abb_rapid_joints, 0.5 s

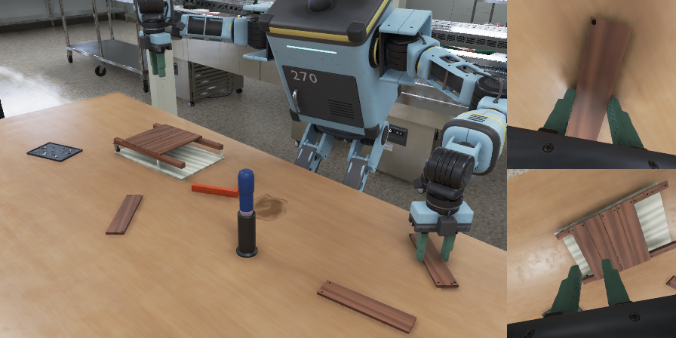R joints 122 71 -69 111 -80 111 -124, 437 -388 254, -1 1 -100, 25 97 1, 28. L joints 101 62 -80 70 -96 80 -137, 547 523 14, -1 0 -100, -58 81 1, 42. Torso joints 364. Base. Camera 1426 682 619, -73 -52 -44, -58 81 0
T_ROB_R: MoveAbsJ [122.0,71.2,-69.4,111.0,-80.2,110.6,-123.7], vmax, fine, tool0;
T_ROB_R: g_MoveTo 27.7;
T_ROB_L: MoveAbsJ [100.9,62.0,-80.3,69.5,-95.7,80.1,-136.9], vmax, fine, tool0;
T_ROB_L: g_MoveTo 42.2;
Set_torso [363.6];
Set_base [0.0,0.0,0.0];

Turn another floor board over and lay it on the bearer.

T_ROB_R: MoveAbsJ [117.7,70.0,-68.1,108.2,-69.9,105.6,-125.3], vmax, fine, tool0;
T_ROB_R: g_MoveTo 30.1;
T_ROB_L: MoveAbsJ [105.2,65.4,-77.3,82.7,-98.8,80.8,-133.8], vmax, fine, tool0;
T_ROB_L: g_MoveTo 35.1;
Set_base [0.0,-0.1,0.0];
